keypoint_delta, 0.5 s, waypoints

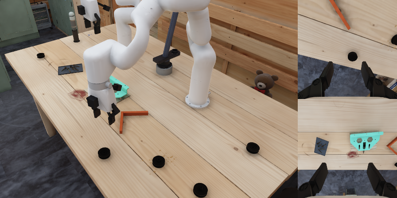R -285 491 1207, 0 100 0, 63 0 -78, 89. L -174 648 718, 0 100 0, 84 0 -54, 66. Camera 810, 0 62 79, 100 0 0

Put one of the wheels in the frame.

R500500500 L489571437502501504496501494
